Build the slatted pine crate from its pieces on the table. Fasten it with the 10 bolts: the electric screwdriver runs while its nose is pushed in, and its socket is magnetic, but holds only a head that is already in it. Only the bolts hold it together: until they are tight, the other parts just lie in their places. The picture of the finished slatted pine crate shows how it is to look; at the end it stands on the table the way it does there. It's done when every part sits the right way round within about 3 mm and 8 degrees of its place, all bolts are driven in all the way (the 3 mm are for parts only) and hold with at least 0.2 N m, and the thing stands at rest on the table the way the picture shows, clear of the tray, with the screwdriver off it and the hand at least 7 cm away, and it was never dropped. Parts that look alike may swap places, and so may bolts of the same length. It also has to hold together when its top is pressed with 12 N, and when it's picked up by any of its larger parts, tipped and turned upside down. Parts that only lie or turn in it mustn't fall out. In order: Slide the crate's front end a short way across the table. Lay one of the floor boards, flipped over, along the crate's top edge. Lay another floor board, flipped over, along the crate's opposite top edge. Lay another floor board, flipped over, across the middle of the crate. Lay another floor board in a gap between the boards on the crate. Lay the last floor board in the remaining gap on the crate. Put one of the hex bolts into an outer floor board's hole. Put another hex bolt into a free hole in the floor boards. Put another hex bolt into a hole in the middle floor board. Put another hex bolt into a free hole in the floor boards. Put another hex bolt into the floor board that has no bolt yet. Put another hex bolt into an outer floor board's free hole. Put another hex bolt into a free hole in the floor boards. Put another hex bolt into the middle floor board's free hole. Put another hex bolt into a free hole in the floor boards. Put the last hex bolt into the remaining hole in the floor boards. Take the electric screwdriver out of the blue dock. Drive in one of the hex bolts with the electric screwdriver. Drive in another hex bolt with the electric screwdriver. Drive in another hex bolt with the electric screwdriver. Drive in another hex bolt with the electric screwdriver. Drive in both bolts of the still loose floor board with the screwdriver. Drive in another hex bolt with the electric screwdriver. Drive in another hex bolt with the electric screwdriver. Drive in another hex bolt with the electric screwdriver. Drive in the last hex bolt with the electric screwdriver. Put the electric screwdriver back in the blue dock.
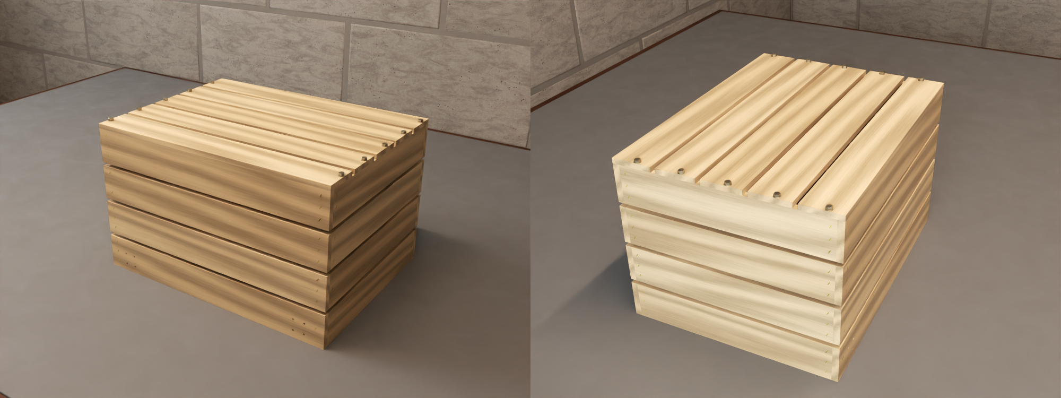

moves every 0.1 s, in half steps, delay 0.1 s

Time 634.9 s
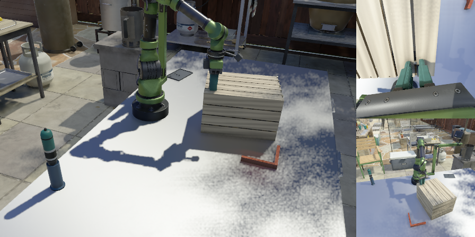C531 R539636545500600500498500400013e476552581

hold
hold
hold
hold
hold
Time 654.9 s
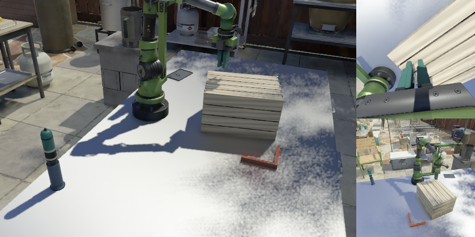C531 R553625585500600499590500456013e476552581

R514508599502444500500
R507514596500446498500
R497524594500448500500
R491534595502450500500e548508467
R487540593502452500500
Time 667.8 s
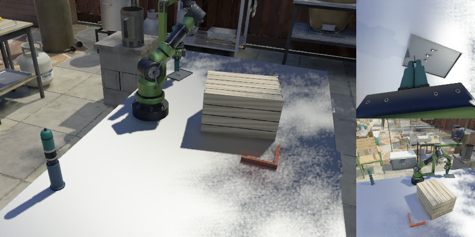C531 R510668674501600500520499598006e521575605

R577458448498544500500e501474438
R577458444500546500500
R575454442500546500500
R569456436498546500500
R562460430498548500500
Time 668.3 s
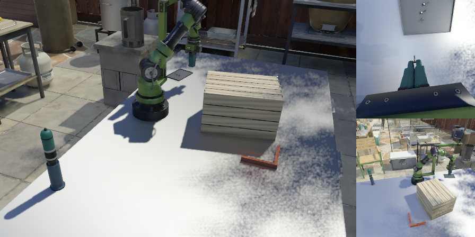C531 R528657661500600500555500584006e518567588

R556460427500548500500
R552454425500548500500e463472450
R546452421498548500500
R544452417498548500500
R541452416498548500500
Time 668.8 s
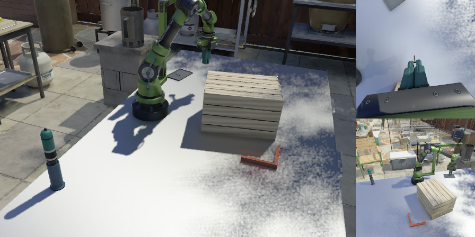C531 R544644638500600500588500547006e507559575

R540452418500548500500
R535454416500550500500
R529456414498550500500
R521458411498550500500
R517462409498552500500
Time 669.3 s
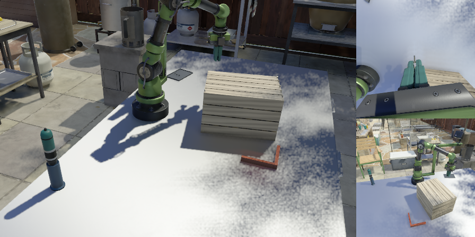C531 R553632618500600500600500506006e491554573

R513468407500554500500
R511476405500556500500
R505486404498558500500
R500494400498560500500
R490496398500560500500
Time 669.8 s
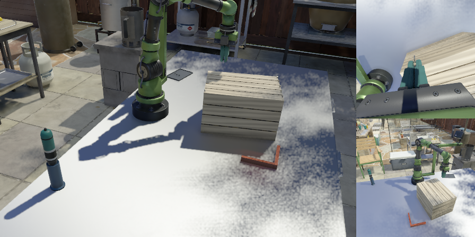C531 R556625589500600500587500450006e481552577

R480498395500562500500
R472500397498562500500
R469502402498562502500
R463504408498564502500
R457508414500564500500
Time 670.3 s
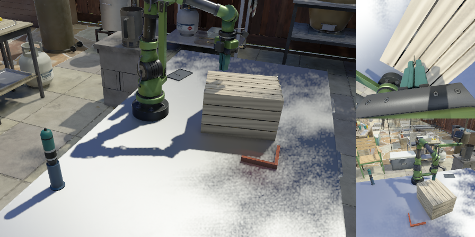C531 R549626562499600500544500410006e476552580

R456514424500558500500e493502520
R456520432498552500500
R463524448498542500500
R472526467500530500500
R483522481500518502500
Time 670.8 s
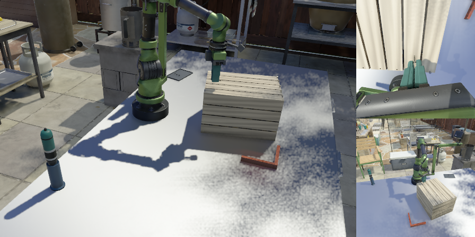C531 R539631546500600500501500400006e474552583

R494516492
hold
hold
R500500500
hold
hold
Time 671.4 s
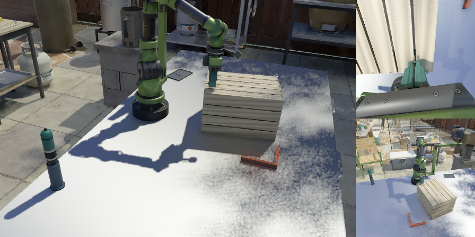C531 R538633545499600500498500400006e475552583

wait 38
R500504500
R502508500
R502510500
R500510500
R500510500
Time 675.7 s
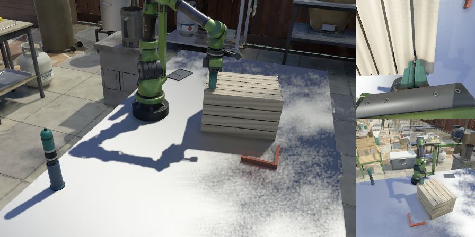C531 R538635545499600500498500400006e475552582

R502508500
R502506500500500500514
R500504500500500500507
hold
hold
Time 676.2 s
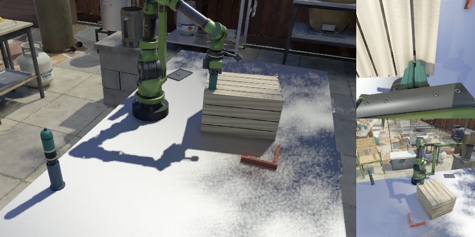C531 R539636544499600500498500400012e476552581

hold
hold
hold
hold
hold
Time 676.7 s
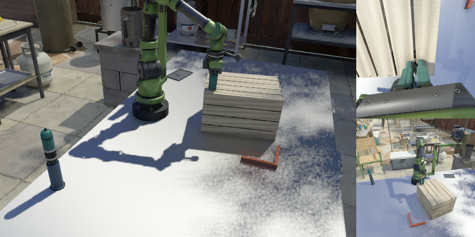C531 R539636545500600500498500400013e476552581

hold
hold
hold
hold
hold
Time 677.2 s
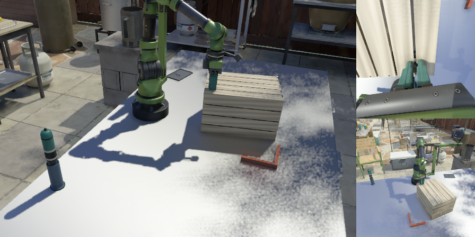C531 R539636545500600500498500400013e476552581

hold
hold
hold
hold
hold
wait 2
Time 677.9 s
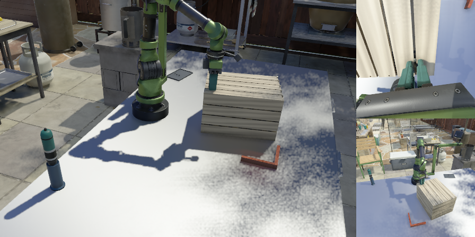C531 R539636545500600500498500400013e476552581

hold
hold
hold
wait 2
R500502500
R502500500
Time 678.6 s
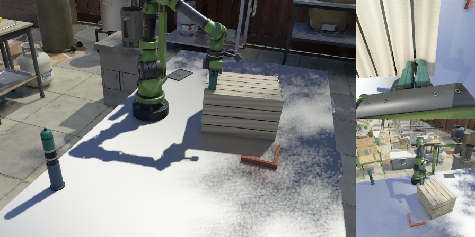C531 R539636545500600500498500400013e476552581

R504498500
R510498497
R514498495
R512500497
hold
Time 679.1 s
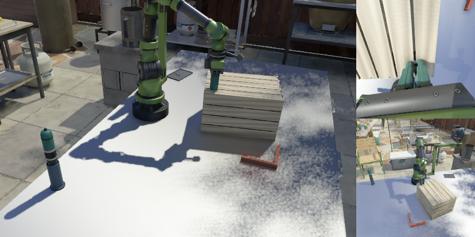C531 R541636544499600500498500400013e477552578

R502502500
R500502500500500500487
hold
hold
hold
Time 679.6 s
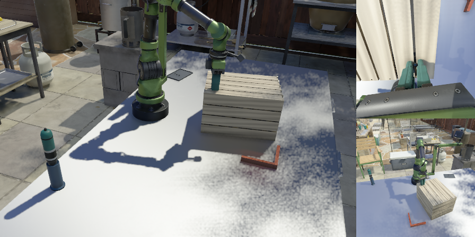C531 R541636544499600500498500400013e477552578

hold
hold
hold
hold
hold
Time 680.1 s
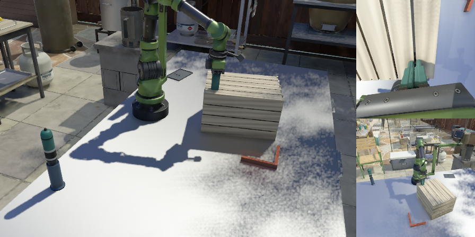C531 R541636544499600500498500400006e477552578

hold
hold
hold
hold
hold
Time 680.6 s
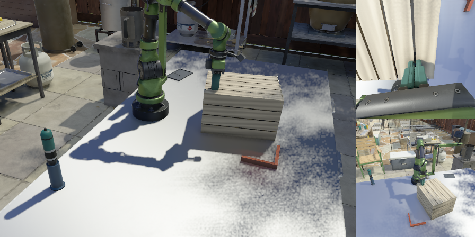C531 R541636544499600500498500400006e477552578

hold
hold
hold
hold
hold
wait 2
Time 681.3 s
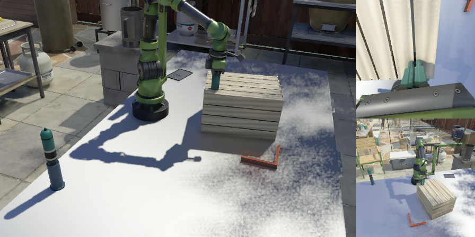C531 R541636544499600500498500400006e477552578

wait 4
R502498500
R504494500
R504490500
R502488500
R502484500
R500480500
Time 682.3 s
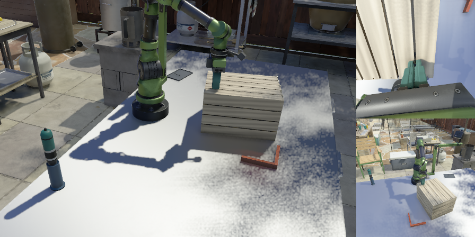C531 R542634544499600500498500400006e477552579

R498484500
R498490500
R492494504
R486496509
R479498515
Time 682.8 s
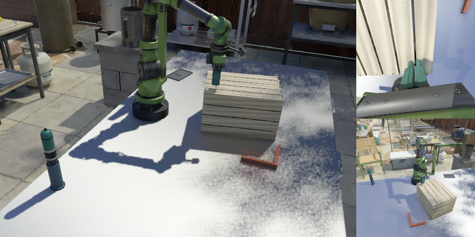C531 R541631545499600500498500400006e475552582

R471498520
R469498522
R473500520
R479500515
R485500511
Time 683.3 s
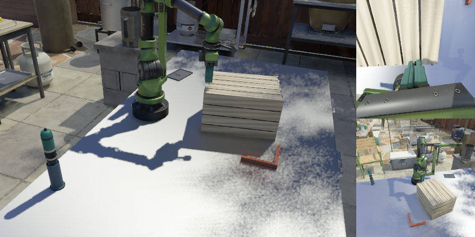C531 R533630550499600500498500400006e470553591

R490500505
hold
R500498500
hold
hold
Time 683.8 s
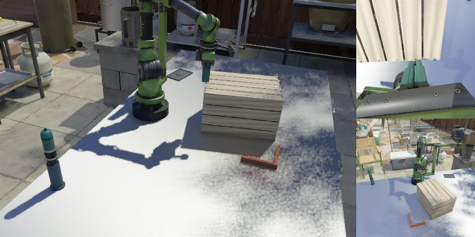C531 R532630551499600500498500400006e469553592

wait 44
R500502500
R500504500
R500506500
R500508498
R500508498
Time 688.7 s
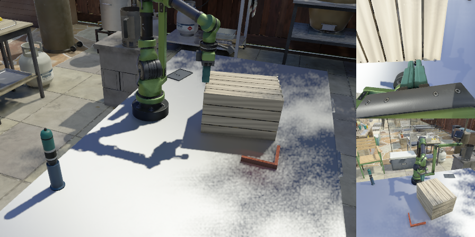C531 R532631551499600500498500400005e470553592

R498506500
R498504500
hold
hold
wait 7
R502504500
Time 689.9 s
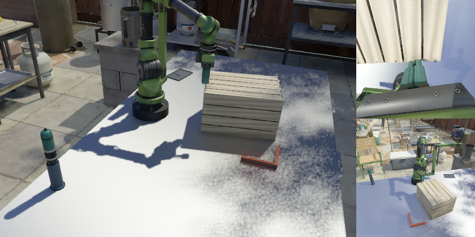C531 R532632550499600500498500400005e470553592

hold
R502504500
R500504500
R500506500
R500508500
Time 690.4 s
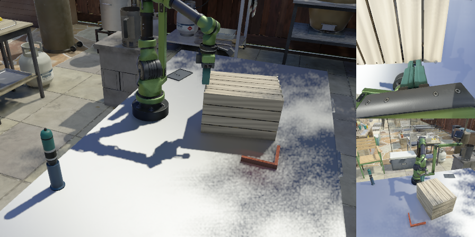C531 R532633550499600500498500400005e470553591

R500506500
R500504500
hold
hold
hold
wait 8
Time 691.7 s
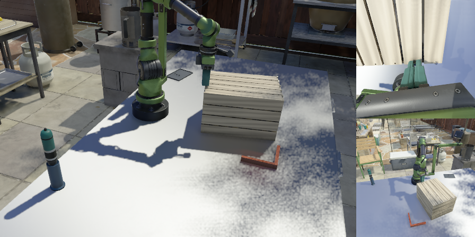C531 R532634550499600500498500400005e470553591

hold
hold
hold
hold
hold
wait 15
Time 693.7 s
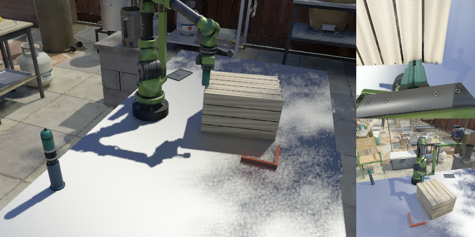C531 R532634550499600500498500400005e470553591

hold
hold
hold
hold
hold
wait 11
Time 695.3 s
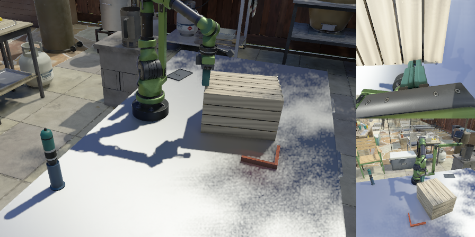C531 R532634550499600500498500400005e470553591

hold
hold
hold
hold
hold
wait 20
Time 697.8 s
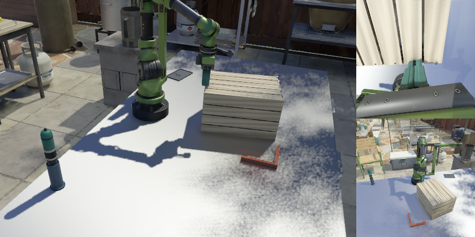C531 R532634550499600500498500400005e470553591

hold
hold
hold
hold
hold
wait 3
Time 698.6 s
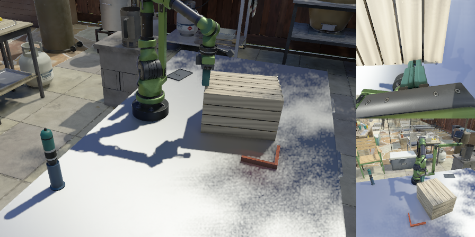C531 R532634550499600500498500400005e470553591

hold
hold
hold
hold
hold
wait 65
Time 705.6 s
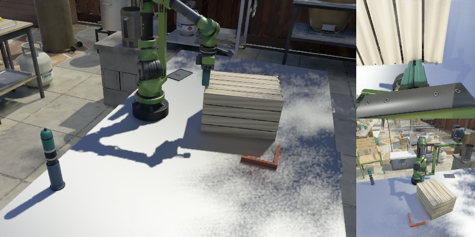C531 R532634550499600500498500400005e470553591

hold
hold
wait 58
R500500500500500500515
R500500500500500500508
hold
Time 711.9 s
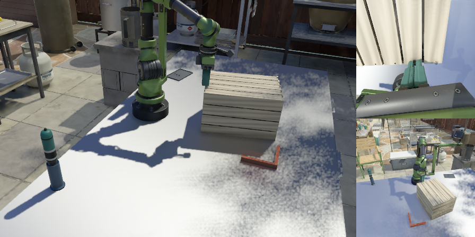C531 R532634550499600500498500400007e470553591

hold
hold
hold
hold
R500496500
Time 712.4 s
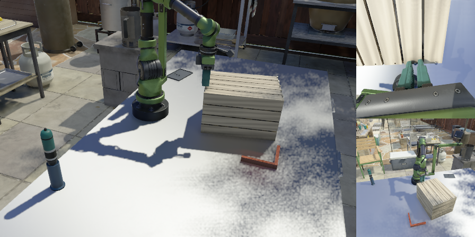C531 R532634550499600500498500400013e470553591

R500490500
R502486500
R502484500
R500478500
R500476500
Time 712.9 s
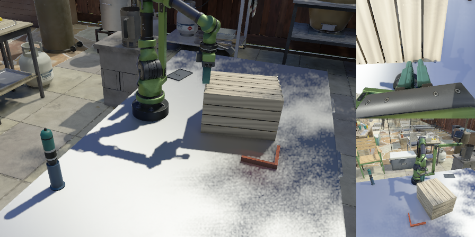C531 R532630550499600500498500400013e470553592

R502482502500496500500
R508488508500488500500
R515486515500478500500
R523486525500464500500
R530490536500452500500
